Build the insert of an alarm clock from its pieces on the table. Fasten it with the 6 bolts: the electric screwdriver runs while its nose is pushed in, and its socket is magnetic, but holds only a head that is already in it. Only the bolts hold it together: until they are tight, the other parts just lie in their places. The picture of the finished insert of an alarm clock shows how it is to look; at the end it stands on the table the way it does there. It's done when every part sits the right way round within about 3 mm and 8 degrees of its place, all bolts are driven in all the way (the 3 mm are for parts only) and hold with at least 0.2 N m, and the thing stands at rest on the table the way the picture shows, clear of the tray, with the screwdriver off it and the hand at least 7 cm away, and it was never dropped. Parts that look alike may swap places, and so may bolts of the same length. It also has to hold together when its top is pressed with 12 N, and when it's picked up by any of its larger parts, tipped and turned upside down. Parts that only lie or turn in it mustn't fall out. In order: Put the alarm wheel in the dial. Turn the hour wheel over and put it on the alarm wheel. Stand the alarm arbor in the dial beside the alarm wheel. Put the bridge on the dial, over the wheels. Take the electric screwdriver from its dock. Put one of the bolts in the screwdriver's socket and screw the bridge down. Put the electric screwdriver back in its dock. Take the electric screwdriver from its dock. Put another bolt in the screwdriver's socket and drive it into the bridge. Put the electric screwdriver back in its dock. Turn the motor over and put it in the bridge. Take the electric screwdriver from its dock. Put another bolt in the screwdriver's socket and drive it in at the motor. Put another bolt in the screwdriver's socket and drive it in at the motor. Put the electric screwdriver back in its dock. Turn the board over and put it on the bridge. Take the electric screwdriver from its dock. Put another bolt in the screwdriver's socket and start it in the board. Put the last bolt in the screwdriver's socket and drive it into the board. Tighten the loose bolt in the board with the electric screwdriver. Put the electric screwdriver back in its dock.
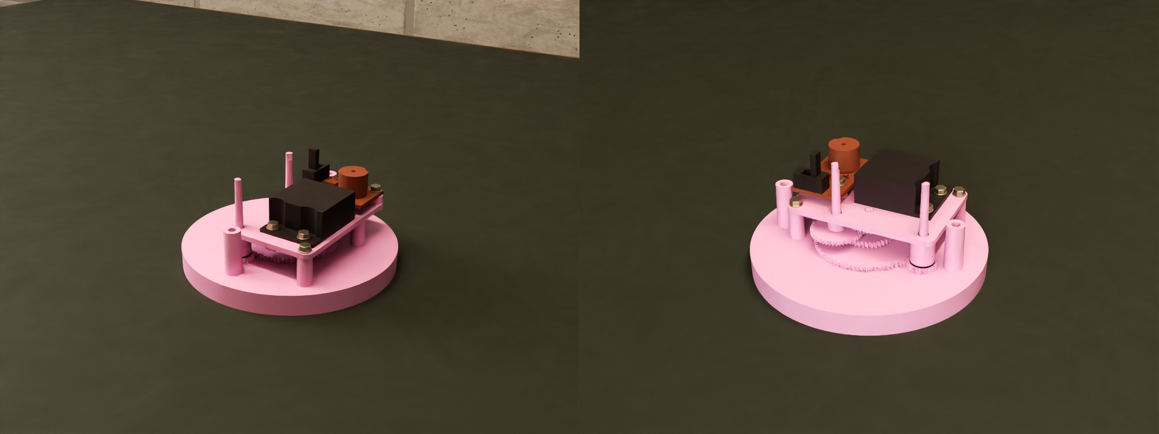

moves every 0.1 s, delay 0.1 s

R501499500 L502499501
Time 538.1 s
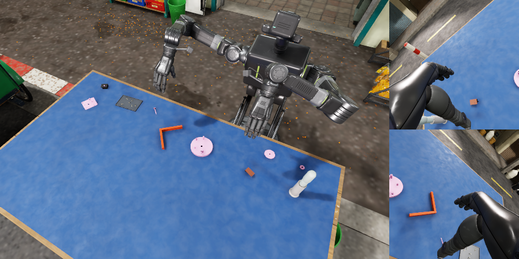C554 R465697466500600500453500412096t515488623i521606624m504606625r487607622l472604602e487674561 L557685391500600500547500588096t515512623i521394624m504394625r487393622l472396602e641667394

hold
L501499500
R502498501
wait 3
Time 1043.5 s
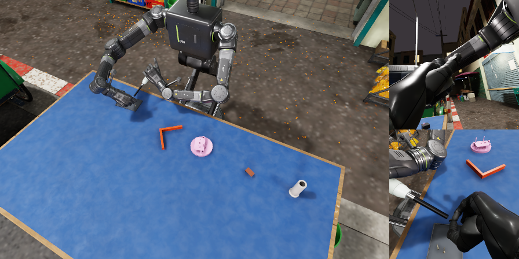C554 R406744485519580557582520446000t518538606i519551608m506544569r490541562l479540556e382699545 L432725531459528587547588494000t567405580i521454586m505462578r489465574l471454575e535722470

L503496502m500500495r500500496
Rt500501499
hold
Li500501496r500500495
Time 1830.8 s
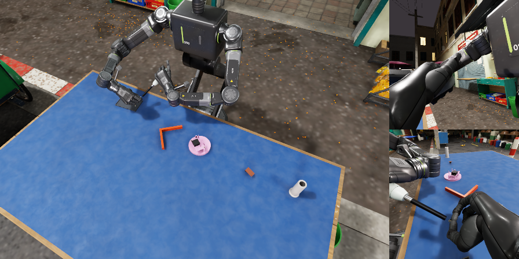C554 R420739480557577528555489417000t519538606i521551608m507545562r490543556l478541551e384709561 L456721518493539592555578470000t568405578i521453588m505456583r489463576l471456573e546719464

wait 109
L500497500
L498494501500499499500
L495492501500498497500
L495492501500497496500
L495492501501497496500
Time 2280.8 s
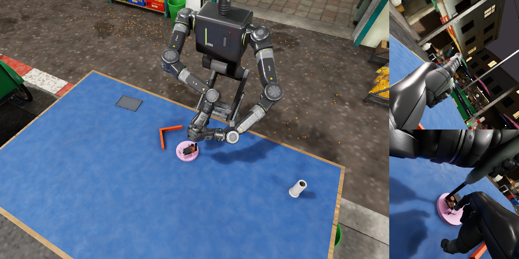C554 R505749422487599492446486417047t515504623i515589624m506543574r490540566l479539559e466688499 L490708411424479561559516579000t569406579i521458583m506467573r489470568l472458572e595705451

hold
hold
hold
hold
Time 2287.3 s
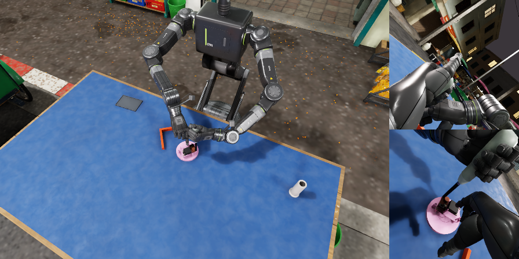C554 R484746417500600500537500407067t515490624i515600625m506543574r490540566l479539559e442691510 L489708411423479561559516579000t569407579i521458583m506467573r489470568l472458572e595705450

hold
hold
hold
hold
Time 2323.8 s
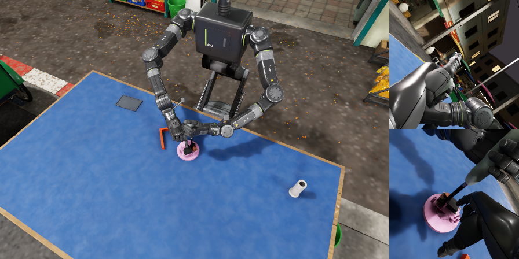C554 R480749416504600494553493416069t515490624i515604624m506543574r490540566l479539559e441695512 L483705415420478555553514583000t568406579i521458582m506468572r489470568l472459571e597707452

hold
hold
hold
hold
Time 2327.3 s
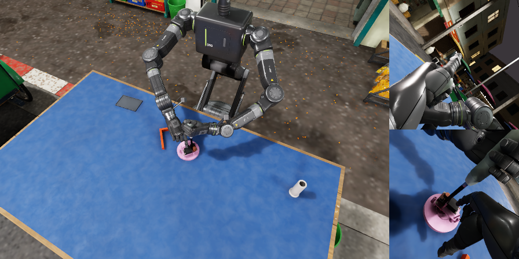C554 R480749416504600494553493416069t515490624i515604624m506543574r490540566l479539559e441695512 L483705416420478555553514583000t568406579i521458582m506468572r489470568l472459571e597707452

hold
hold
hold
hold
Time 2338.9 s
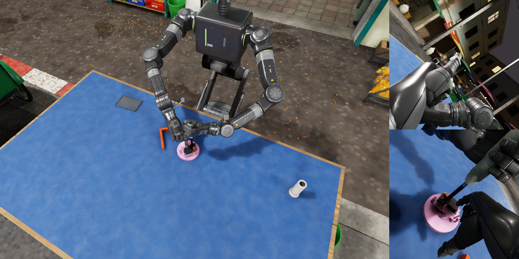C554 R480749416504600494553493416069t515490624i515604624m506543574r490540566l479539559e441695512 L483705415419478555553514584000t568406579i521458582m506468572r489470568l472459571e597708452

hold
hold
hold
hold
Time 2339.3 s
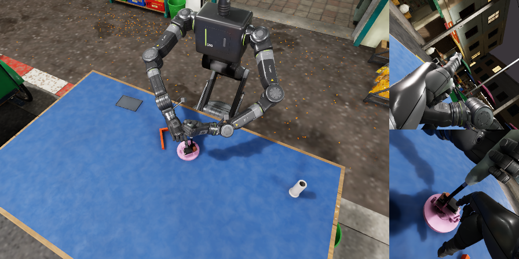C554 R480749416504600494553493416069t515490624i515604624m506543574r490540566l479539559e441695512 L483705415419478555553514584000t568406579i521458582m506468572r489470568l472459571e597708452

hold
hold
hold
hold
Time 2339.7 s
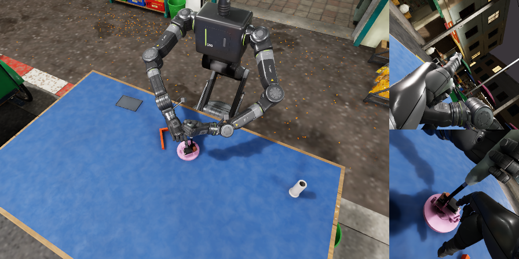C554 R480749416504600494553493416069t515490624i515604624m506543574r490540566l479539559e441695512 L483705415419478555553514584000t568406579i521458582m506468572r489470568l472459571e597708452

hold
hold
hold
hold
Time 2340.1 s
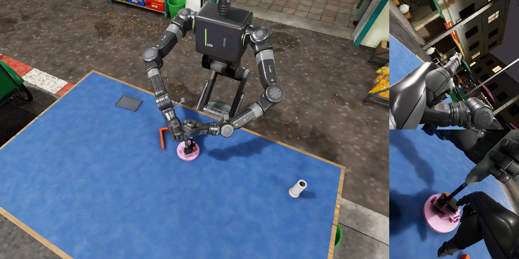C554 R480749416504600494553493416069t515490624i515604624m506543574r490540566l479539559e441695512 L483705415419478555553514584000t568406579i521458582m506468572r489470568l472459571e597708452

hold
hold
hold
hold
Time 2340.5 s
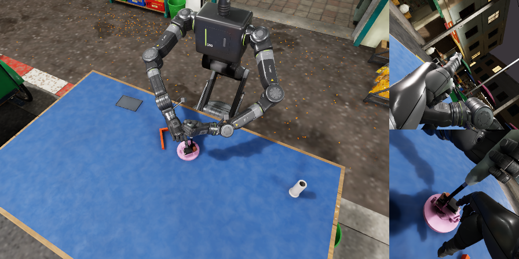C554 R480749416504600494553493416069t515490624i515604624m506543574r490540566l479539559e441695512 L483705415419478555553514584000t568406579i521458582m506468572r489470568l472459571e597708452

hold
hold
hold
hold
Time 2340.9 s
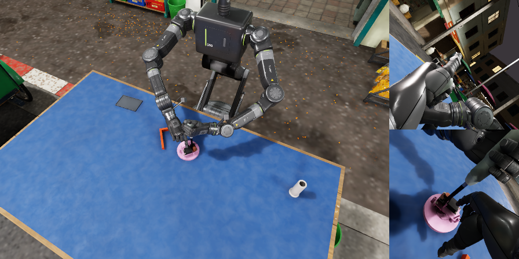C554 R480749416504600494553493416069t515490624i515604624m506543574r490540566l479539559e441695512 L483705415419478555553514584000t568406579i521458582m506468572r489470568l472459571e597708452

hold
hold
hold
hold
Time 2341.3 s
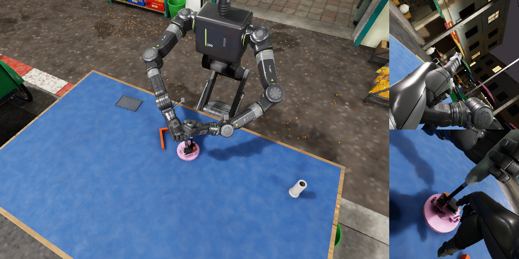C554 R480749416504600494553493416069t515490624i515604624m506543574r490540566l479539559e441695512 L483705415419478555553514584000t568406579i521458582m506468572r489470568l472459571e597708452

hold
hold
hold
hold
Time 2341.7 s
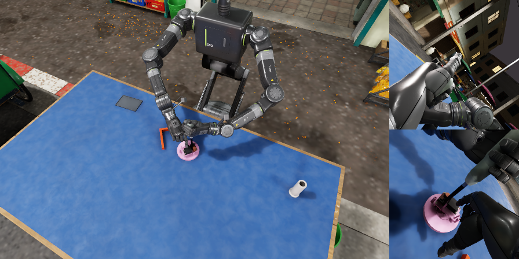C554 R480749416504600494553493416069t515490624i515604624m506543574r490540566l479539559e441695512 L483705415419478555553514584000t568406579i521458582m506468572r489470568l472459571e597708452

hold
hold
hold
hold
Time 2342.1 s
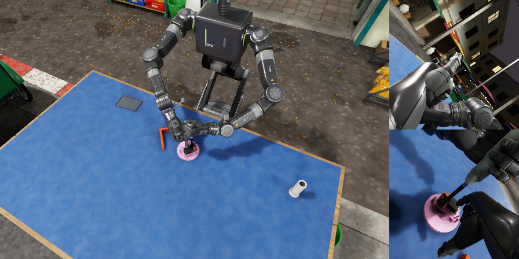C554 R480749416504600494553493416069t515490624i515604624m506543574r490540566l479539559e441695512 L483705415419478555553514584000t568406579i521458582m506468572r489470568l472459571e597708452

hold
hold
hold
hold
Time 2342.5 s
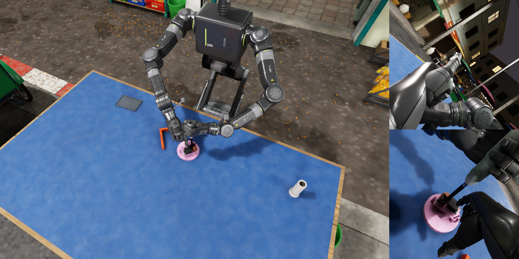C554 R480749416504600494553493416069t515490624i515604624m506543574r490540566l479539559e441695512 L483705415419478555553514584000t568406579i521458582m506468572r489470568l472459571e597708452

hold
L500499501
L500498501
L500497501
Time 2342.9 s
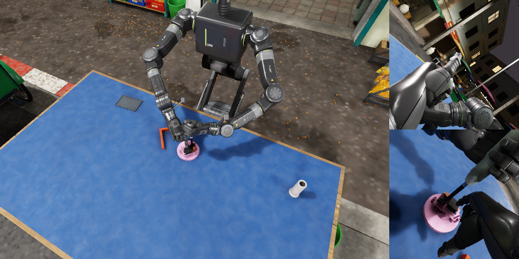C554 R480749416504600494553493416069t515490624i515604624m506543574r490540566l479539559e441695512 L483705415419478555553514584000t568406579i521458582m506468572r489470568l472459571e597708452

hold
L501497501
hold
L500498501
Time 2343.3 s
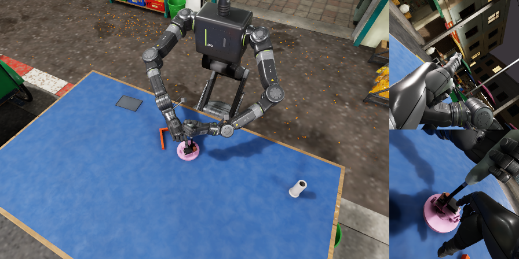C554 R480749416504600494553493416069t515490624i515604624m506543574r490540566l479539559e441695512 L483705415419478554553514584000t568406579i521458582m506468572r489470568l472459571e597708452

L499499501
hold
L500499502
hold
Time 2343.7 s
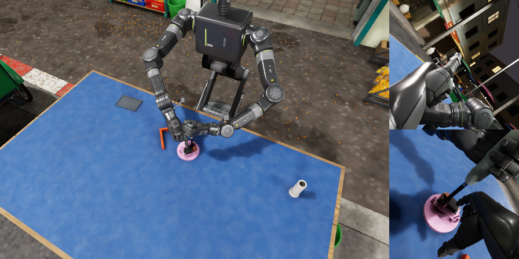C554 R480749416504600494553493416069t515490624i515604624m506543574r490540566l479539559e441695512 L483705415419478555553514584000t568406579i521458582m506468572r489470568l472459571e597708452

hold
hold
hold
hold
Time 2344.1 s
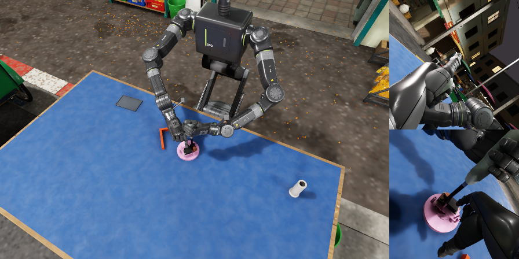C554 R480749416504600494553493416069t515490624i515604624m506543574r490540566l479539559e441695512 L483705415419478555553514584000t568406579i521458582m506468572r489470568l472459571e597708452

hold
hold
hold
hold
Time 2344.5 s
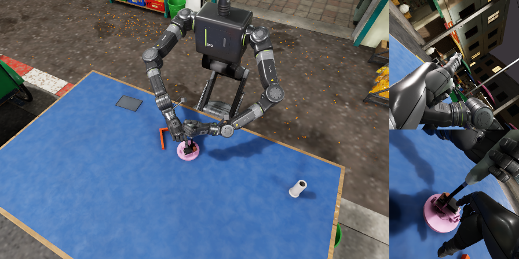C554 R480749416504600494553493416069t515490624i515604624m506543574r490540566l479539559e441695512 L483705415419478555553514584000t568406579i521458582m506468572r489470568l472459571e597708452

hold
hold
hold
hold
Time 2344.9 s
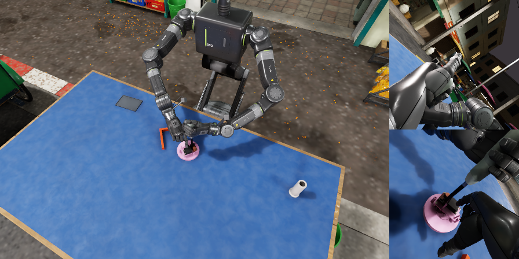C554 R480749416504600494553493416069t515490624i515604624m506543574r490540566l479539559e441695512 L483705415419478555553514584000t568406579i521458582m506468572r489470568l472459571e597708452

hold
hold
hold
hold
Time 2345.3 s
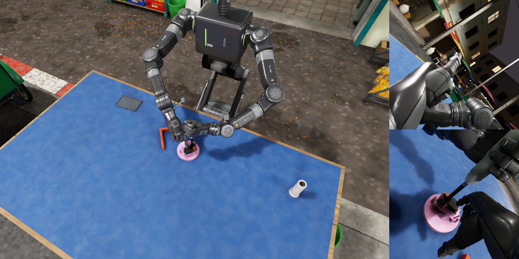C554 R480749416504600494553493416069t515490624i515604624m506543574r490540566l479539559e441695512 L483705415419478555553514584000t568406579i521458582m506468572r489470568l472459571e597708452

hold
hold
hold
hold
